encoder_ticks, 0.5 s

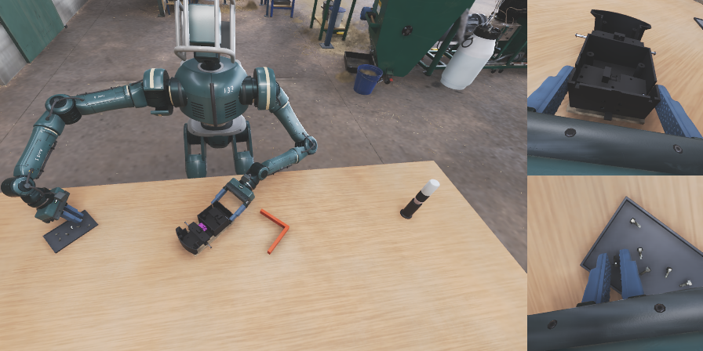R joints 96 76 -115 66 -59 79 -107, 424 -524 22, 0 37 -93, 100 -1 0, 13. L joints 27 38 -54 117 -153 29 18, 466 6 47, 60 -73 -31, -77 -64 0, 93. Torso joints 283. Base. Camera 1002 27 863, -64 15 -75, 15 99 6
3135,2907,744,2794,1382,2942,832,13,2354,2482,1436,3381,307,2373,2251,93,283,0,0,2048

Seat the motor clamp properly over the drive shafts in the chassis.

3189,2928,753,2847,1291,2965,896,13,2354,2480,1435,3379,308,2372,2251,84,283,0,0,2048
